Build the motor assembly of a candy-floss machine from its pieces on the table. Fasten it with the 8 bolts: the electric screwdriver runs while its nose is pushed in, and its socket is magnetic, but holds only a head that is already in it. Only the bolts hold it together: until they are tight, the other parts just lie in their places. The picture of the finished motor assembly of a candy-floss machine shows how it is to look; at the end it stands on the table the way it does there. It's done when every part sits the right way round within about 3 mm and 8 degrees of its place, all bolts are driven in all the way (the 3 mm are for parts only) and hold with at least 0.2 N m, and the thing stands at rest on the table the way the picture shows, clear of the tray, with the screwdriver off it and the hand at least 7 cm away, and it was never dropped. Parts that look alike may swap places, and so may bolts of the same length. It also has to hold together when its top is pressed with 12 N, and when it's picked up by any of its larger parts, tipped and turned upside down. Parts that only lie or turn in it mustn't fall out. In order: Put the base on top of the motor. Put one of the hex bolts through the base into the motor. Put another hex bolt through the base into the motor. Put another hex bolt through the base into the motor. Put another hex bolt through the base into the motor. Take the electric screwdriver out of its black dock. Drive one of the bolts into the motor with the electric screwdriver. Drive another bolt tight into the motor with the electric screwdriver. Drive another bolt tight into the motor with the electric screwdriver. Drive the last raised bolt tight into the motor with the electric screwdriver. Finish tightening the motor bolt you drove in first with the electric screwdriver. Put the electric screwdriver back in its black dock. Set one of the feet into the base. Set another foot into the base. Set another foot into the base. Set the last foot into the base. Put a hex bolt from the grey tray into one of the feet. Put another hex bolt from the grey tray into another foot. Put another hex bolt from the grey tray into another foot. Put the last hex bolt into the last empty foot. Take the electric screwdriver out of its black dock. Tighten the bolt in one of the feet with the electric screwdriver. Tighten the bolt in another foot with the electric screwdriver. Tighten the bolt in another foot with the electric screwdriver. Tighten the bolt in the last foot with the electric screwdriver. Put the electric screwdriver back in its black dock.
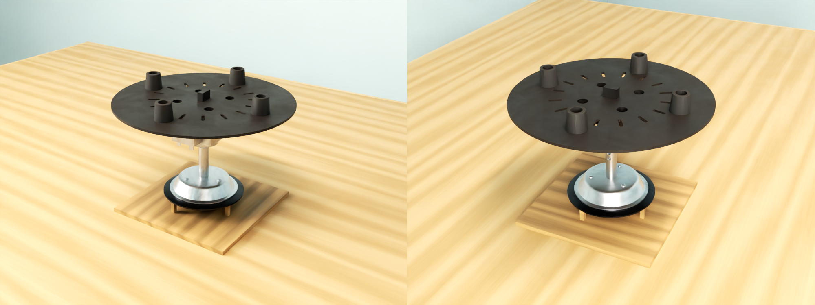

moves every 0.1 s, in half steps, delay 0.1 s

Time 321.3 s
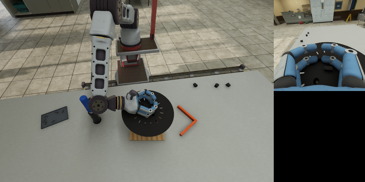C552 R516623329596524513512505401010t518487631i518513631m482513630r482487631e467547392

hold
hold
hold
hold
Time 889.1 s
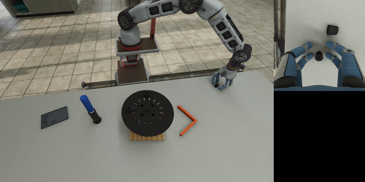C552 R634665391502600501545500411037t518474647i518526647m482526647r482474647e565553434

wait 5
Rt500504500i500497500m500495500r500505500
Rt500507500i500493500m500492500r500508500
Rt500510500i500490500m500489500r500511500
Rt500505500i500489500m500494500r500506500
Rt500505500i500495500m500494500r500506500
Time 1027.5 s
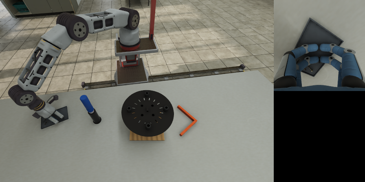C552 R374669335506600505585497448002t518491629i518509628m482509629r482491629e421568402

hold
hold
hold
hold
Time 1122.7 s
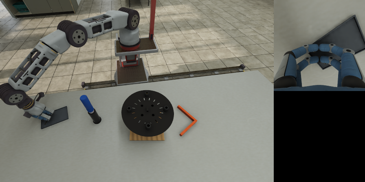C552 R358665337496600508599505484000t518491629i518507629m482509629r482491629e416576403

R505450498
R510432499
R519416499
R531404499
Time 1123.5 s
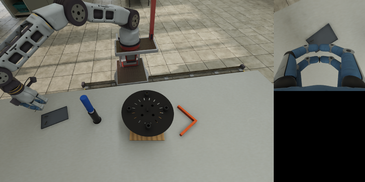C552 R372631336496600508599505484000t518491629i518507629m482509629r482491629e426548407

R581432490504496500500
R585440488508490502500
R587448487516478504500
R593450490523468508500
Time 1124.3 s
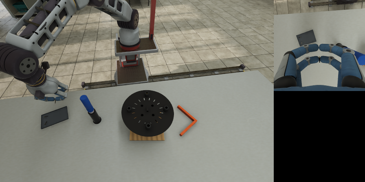C552 R411608332479594527596515523000t518491629i518507629m482509629r482491629e453533404

R604470490523466513500
R604474487523466513500t500502500i500499500m500497499r500503499
R605478488522464514500
R607482489521464516500
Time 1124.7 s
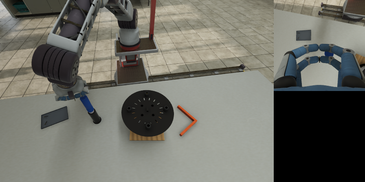C552 R433602330461586534584519550000t518492630i518507629m482509630r482491630e470531401

R609484490521466516500
R604486490520466518500
R603488492519466520500
R609492494519466520500
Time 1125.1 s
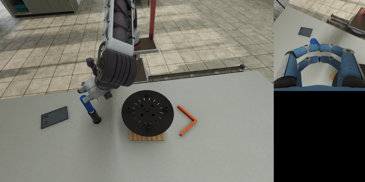C552 R456598328441574533565520573000t518493630i518507629m482509630r482491630e487532400

R611494494519464520500
R611496491518464521500
R609500490517464523500
R606502491514462524500
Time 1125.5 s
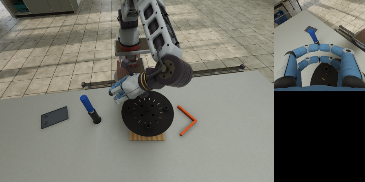C552 R480597326422559523540518590000t518493630i518507629m482509630r482491630e504536400

R606506491515460527500
R607510489514458528500
R606514491513454530500
R604514494511452534500
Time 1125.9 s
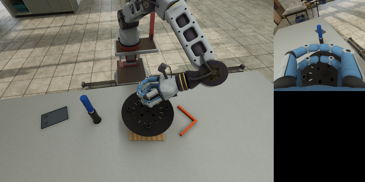C552 R502598324408539500506513599000t518493630i518507629m482509630r482491630e521541403

R596520497510452535500
R582524498507452536500
R563524499504454534500
R547526499501458531500
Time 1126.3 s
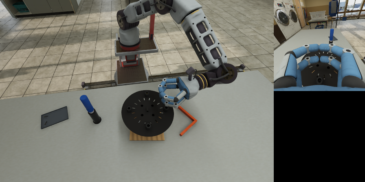C552 R520602322406515468468504595000t518493630i518507629m482509630r482491630e533544409

R530526501500470521500
R520526502501484510500
R512518500500494504500
hold
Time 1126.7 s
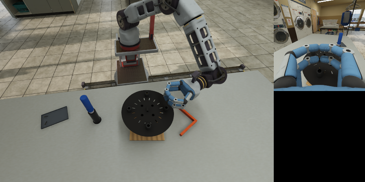C552 R526607322411505454454499589000t518493630i518507629m482509630r482491630e537545410

hold
hold
hold
hold
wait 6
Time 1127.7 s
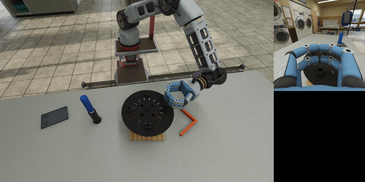C552 R525607322411505454454500589000t518493630i518507629m482509630r482491630e537546410

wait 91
R501510503
R504524505497500501500
R504532505
R503532502
R500528500
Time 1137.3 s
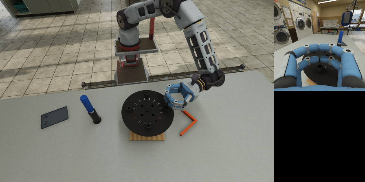C552 R526612323411504454454501589000t518493630i518507629m482509630r482491630e538549409

R500522500
R500514500
hold
R500502500
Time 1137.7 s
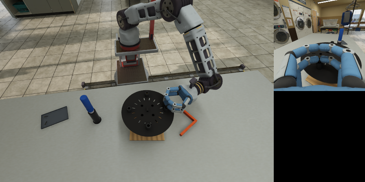C552 R526616323411504454454501589000t518493630i518507629m482509630r482491630e539552408

hold
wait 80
R502502501499500502500
R502504501496500503500
hold
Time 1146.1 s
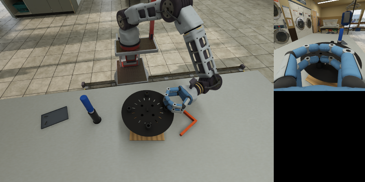C552 R526617323411503454454501589000t518493630i518507629m482509630r482491630e539552408

R500502500
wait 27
Rt500499500i500501500m500499499r500501499
Rt500496500i500504501m500502500r500499500
Rt500495501i500506502m500504501r500496501
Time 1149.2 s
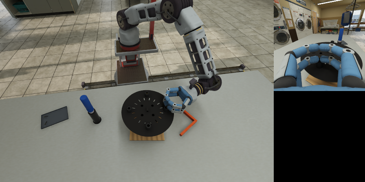C552 R526617323411503454454502589000t518492630i518508629m482509630r482491630e539553408

Rt500496501m500504501
hold
hold
hold
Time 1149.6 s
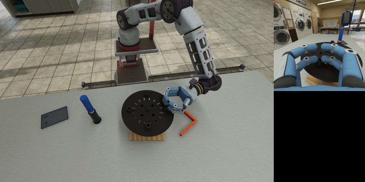C552 R526617323411503454454502589010t518487631i518513631m482513630r482487630e539553408

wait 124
R500492500
R500478500
R499468502497502496500
R499468506493506492500
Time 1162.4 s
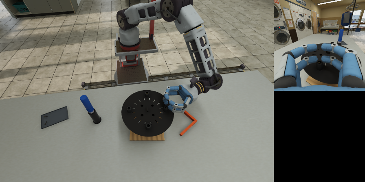C552 R526613323411503455455503589010t518487631i518513631m482513630r482487630e539550409

R499470511484512484500
R496468516475520475500
R487464520469526469500
R475462520464530466500
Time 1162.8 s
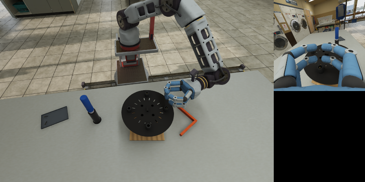C552 R525606326407513466470525592010t518487631i518513631m482513630r482487630e537545411

R464462519461534467500
R456466517460536469500
R447470516459536470500
R439472514458538472500
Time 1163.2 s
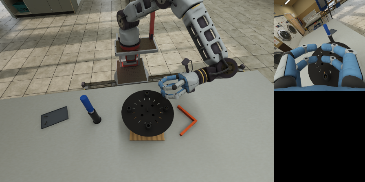C552 R515599331405528484502555583010t518487631i518513631m482513630r482487630e529537411

R431476512460538473500
R425480511459540475500
R418482511459540479500
R414486509459542479500
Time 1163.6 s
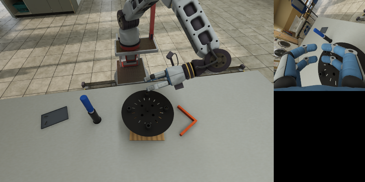C552 R499595334410543501536574557010t518487631i518513631m482513630r482487630e518529411

R411488507458542481500
R408492505460544485500
R403496505460544485500
R400496506460546485500
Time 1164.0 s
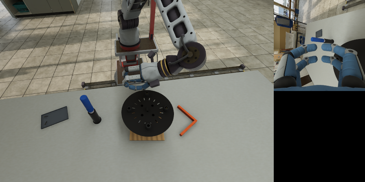C552 R479594335419557514559579517010t518487631i518513631m482513630r482487630e504523411

R399498505461546487500
R395506503463546488500
R392506504462548490500
R394508500464548491500
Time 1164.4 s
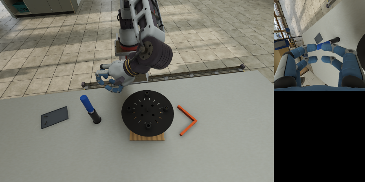C552 R457595336431569522563572472010t518487631i518513631m482513630r482487630e490519411

R396512497465548492500
R395516499464550494500
R395520499464550494500
R395522499466550495500
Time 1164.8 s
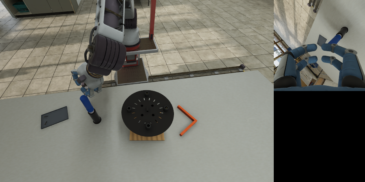C552 R435598336445579526549556433010t518487631i518513631m482513630r482487630e475520410

R397524495469552494500
R400528494469552494500
R403532494468552496500
R405534493470554497500
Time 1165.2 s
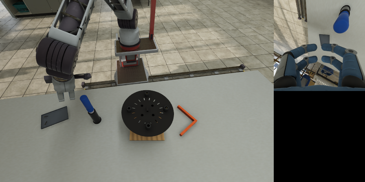C552 R413605335459587526518535408010t518487631i518513631m482513630r482487630e461525407

R409538490471554495500
R412542490471554495500
R416544490471554498500
R421548490474554497500
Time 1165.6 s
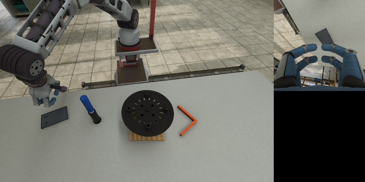C552 R394614332472594521479515403010t518487631i518513631m482513630r482487630e447534405

R424550489474556497500
R424556489474556497500
R429558488475556495500
R435562489475556495500
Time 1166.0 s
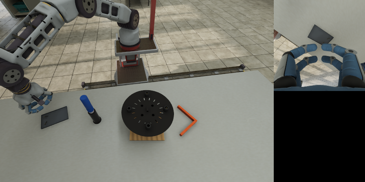C552 R378626329482598513440500420010t518487631i518513631m482513630r482487630e434547403

R442564488475556495500
R448564487476556493500
R453568485478556494500
R460572485478556494500
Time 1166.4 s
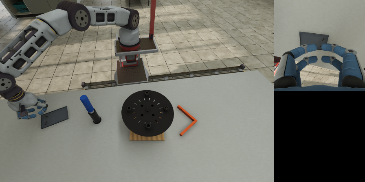C552 R367640326490599502412492453010t518487631i518513631m482513630r482487630e425560402

R469574482479554493500
R475572484479552493500
R484566484481546494500
R487556486485540494500
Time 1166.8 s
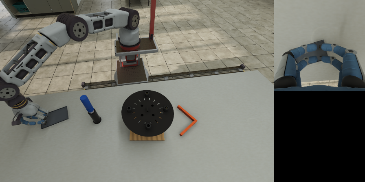C552 R362655322494599490401493492010t518487631i518513631m482513630r482487630e419570403

R491542491489526496500
R497518496494512499500
hold
R501500498
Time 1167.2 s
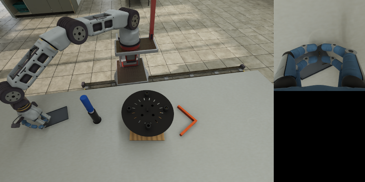C552 R361661321494599486400495505010t518487631i518513631m482513630r482487630e418572403

hold
hold
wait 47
R500504500
R498514499
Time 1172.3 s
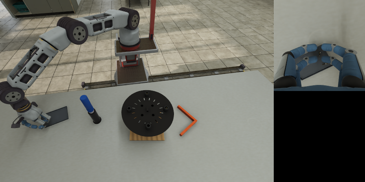C552 R361661321494599486400495505010t518487631i518513631m482513630r482487630e418573403

R498522499
R499526497
R499522497
R498522499
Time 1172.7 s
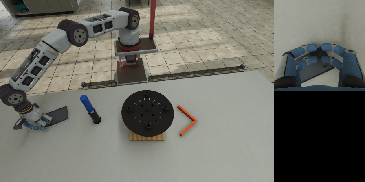C552 R360665321494599486400495505010t518487631i518513631m482513630r482487630e418577402

R498516499
hold
hold
hold
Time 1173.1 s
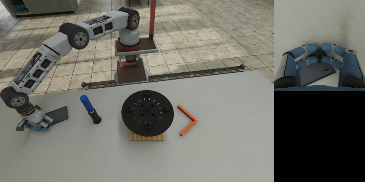C552 R360668320494599486400495505010t518487631i518513631m482513630r482487630e418579402

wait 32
Rt500501500i500499500r500501500
R500502500m500499500
Rt500503498i500496498m500496498r500504498
R500502500t500503498i500496498
hold
Ri500498499m500498499r500502499
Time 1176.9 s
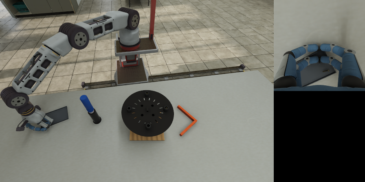C552 R360668320494599486400495505003t518491629i518509629m482509629r482490629e418579402

Rt500501501
Rt500501501i500499500
Rt500501500i500499500m500498500r500502500
Rt500501500i500498500
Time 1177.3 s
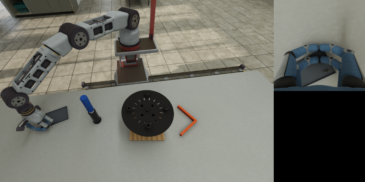C552 R360668320494599486400495505000t518492630i518508629m482509629r482491629e418579402

Rt500501500m500497500r500503500
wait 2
R500500500
R500496500
R498492499
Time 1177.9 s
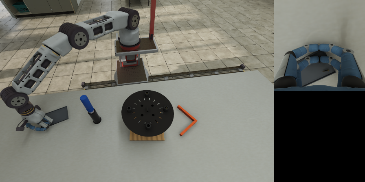C552 R360668321494599486400495505000t518492630i518507629m482509630r482491630e418578402

R499488497t500501499
R500490500
R500494500
R500498500
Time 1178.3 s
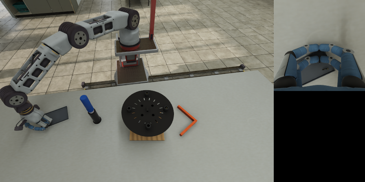C552 R360666320494599486400495505000t518493629i518507629m482509630r482491630e418578402

hold
hold
hold
hold
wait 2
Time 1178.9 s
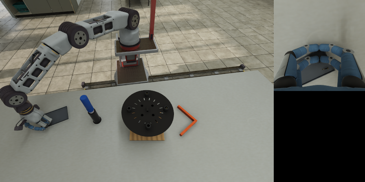C552 R360666320494599486400495505000t518493629i518507629m482509630r482491630e418577402

hold
hold
hold
hold
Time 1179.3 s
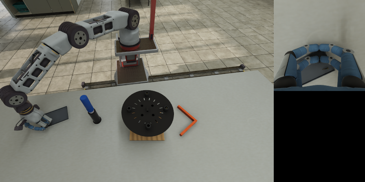C552 R360666320494599486400495505000t518493629i518507629m482509630r482491630e418577402

hold
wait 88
R502486501
R504466500
R510444499
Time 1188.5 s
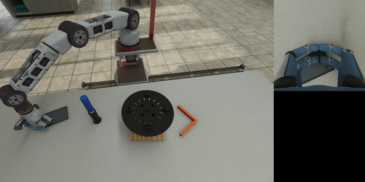C552 R361662320494599486400495505000t518493629i518507629m482509630r482491630e418574402

R515432497
R529418498499496497500
R543414497499492493500
R556416495501484487500
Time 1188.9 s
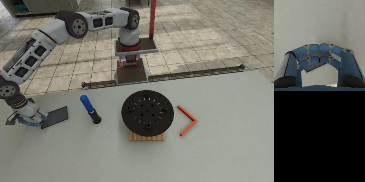C552 R367646320497599485400497502000t518493629i518507629m482509630r482491630e422561404

R564426492500476479500
R572430490498472476500
R578430488495472476500
R583434487495472476500
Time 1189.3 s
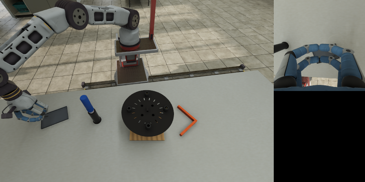C552 R383630318515598485402512483000t518493629i518507629m482509630r482491630e426553405

R586438489495474476500
R589446488494474478500
R591450489493474480500
R594458488491476479500
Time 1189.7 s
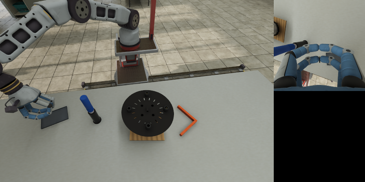C552 R402617315533593485411525463000t518493629i518507629m482509630r482491630e431547405

R594458488491478479500
R596460488491478479500
R596462488491478479500
R598464489488478480500
